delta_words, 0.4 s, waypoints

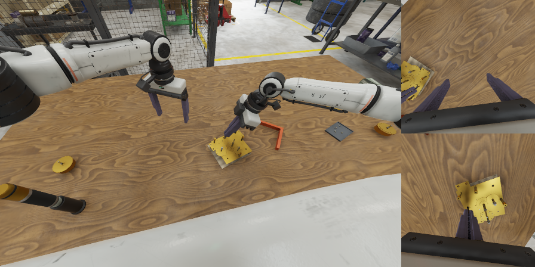R 118 482 353, -35 94 1, -2 0 -100, 3. L -115 414 392, 0 100 0, -95 0 31, 110. Base. Head -12 54. Camera 552, 0 81 59, 100 0 0

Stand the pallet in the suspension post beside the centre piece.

R down 4 close 3 L up 1 away 1 B500500500
